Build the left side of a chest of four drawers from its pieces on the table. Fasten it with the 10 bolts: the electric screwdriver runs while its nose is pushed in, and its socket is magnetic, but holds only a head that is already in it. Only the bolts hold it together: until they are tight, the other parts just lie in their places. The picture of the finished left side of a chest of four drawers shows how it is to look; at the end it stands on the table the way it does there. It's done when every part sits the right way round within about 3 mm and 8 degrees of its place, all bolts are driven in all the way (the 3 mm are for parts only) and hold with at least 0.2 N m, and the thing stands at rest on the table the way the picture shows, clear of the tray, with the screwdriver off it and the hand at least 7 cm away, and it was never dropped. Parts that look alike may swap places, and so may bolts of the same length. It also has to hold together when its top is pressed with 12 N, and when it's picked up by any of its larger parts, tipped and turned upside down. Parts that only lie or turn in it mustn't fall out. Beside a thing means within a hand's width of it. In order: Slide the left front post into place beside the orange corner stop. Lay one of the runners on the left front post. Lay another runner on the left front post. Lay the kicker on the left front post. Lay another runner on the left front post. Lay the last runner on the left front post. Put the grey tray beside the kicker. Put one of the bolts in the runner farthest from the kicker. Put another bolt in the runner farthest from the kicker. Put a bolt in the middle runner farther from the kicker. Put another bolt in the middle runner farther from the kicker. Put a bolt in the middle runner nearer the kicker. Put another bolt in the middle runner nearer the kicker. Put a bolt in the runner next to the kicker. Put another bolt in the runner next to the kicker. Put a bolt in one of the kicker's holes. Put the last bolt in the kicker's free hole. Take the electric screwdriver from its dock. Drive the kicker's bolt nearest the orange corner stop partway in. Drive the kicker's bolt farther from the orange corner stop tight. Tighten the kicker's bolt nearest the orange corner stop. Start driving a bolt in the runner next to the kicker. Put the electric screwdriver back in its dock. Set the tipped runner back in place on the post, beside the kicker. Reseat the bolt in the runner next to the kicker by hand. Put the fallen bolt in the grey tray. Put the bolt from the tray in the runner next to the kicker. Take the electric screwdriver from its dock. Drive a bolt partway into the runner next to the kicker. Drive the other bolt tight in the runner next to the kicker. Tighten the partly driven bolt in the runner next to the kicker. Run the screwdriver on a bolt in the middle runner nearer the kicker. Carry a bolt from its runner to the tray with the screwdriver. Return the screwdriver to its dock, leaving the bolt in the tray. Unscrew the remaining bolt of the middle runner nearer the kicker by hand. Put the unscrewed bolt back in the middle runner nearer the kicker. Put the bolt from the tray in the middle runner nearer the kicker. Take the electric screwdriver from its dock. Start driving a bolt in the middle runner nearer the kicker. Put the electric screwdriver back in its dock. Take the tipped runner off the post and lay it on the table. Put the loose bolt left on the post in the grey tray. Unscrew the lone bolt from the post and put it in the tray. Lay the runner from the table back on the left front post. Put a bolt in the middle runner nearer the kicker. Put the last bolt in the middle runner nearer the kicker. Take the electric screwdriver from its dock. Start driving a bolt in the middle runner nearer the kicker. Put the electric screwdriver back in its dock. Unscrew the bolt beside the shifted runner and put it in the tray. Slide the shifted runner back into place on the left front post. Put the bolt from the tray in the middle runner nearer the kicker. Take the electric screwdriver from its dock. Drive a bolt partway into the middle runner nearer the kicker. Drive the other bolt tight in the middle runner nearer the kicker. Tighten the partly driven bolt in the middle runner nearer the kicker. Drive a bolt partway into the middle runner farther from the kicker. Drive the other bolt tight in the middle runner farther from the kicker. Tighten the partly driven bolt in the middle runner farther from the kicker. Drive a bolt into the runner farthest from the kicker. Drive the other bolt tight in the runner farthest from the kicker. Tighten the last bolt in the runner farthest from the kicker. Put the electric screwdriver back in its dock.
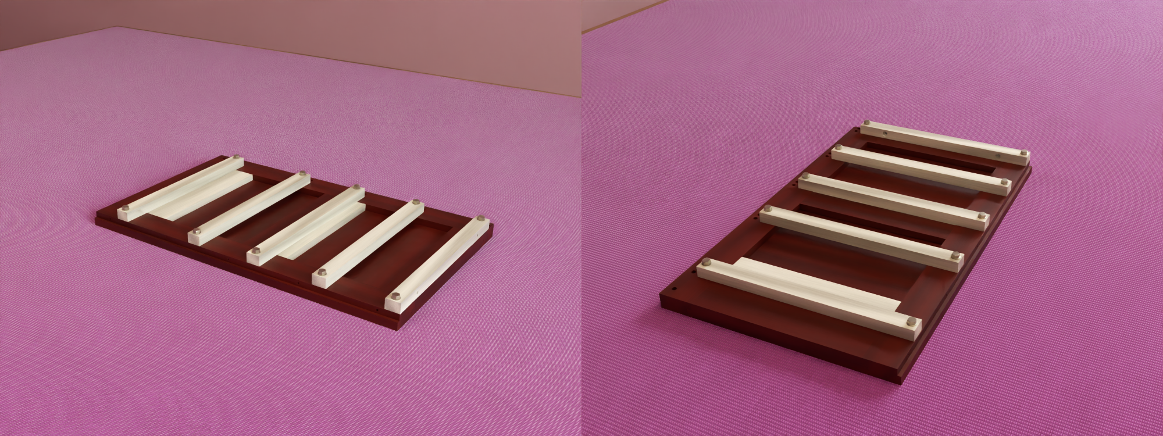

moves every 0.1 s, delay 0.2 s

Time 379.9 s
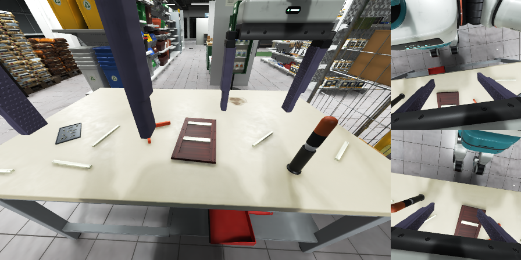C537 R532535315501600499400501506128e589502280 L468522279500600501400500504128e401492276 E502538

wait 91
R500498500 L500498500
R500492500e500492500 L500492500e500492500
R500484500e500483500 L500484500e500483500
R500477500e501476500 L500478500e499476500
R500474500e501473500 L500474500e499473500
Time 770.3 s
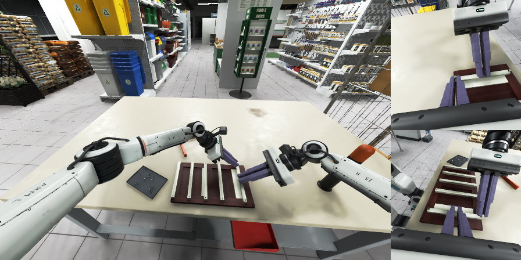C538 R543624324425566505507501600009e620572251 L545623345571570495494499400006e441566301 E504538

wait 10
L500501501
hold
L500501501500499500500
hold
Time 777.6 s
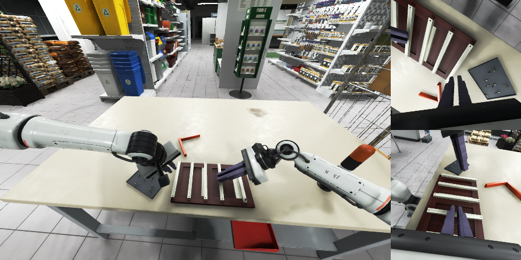C538 R522624325425566505507501600009e613576258 L473617332509590543420533449011e395534293 E504538

L465502495508509515500
L466502495508508516500
L466502495507507516500
L471504496505506513500
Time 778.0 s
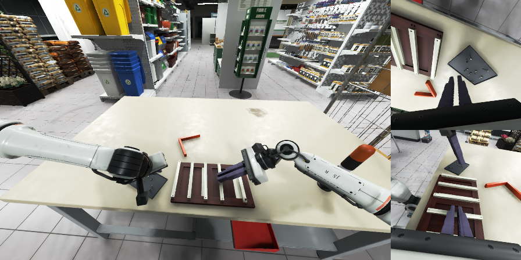C538 R522624325425566505507501600009e613576259 L458618330498584554408520465011e389532289 E504538

L478508496504505510500
L487511497502503507500e496514498
L494513499
L498510500
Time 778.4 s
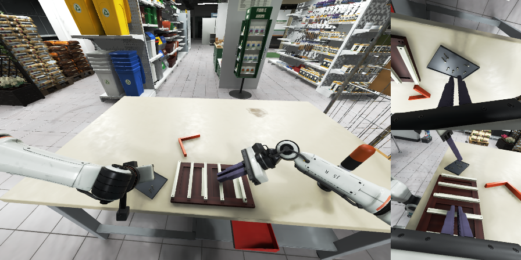C538 R522624325425566505507501600009e613576259 L445621328488577563403504476011e386533286 E504538

L500504500501500500500
hold
L501500500500500500500
hold
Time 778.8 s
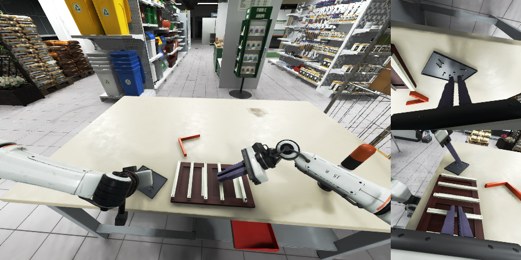C538 R522624325425566505507501600009e613576258 L444624327486576563403501477011e385537286 E504538

hold
hold
hold
hold
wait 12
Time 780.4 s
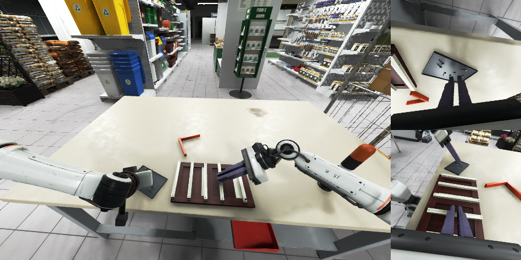C538 R522624325425566505507501600009e613576259 L444624327486576563403501477011e386537287 E504538

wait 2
L500502501500501500500
L500506502500502500500
L500509502500502500500
L501508501
L501506500
L500504499
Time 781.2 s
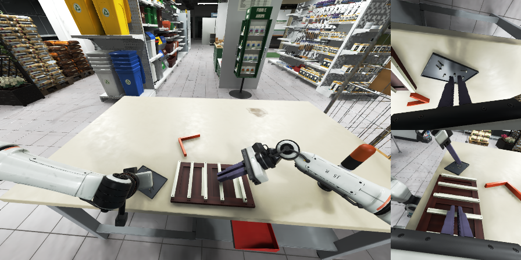C538 R522624325425566505507501600009e613576259 L444626328487576564402501479011e385538286 E504538

L500503500
L500503500
hold
hold
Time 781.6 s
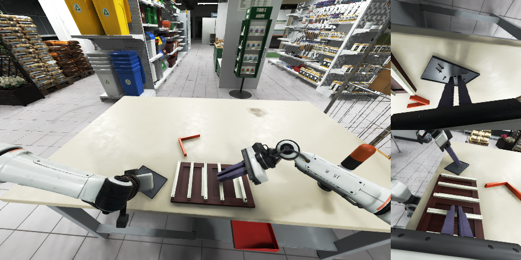C538 R522624325425566505507501600009e613576259 L444628328487576564402502479011e386539287 E504538

L500503500499501500489
hold
hold
hold
hold
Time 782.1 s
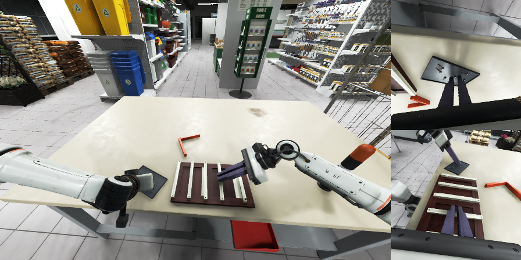C537 R522624325425566505507501600009e613576259 L444628328488576564402501480007e386539287 E504538

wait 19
L500500500
L501492500
L503484500499498499500
L508481498498497496500
L514485496497495493500
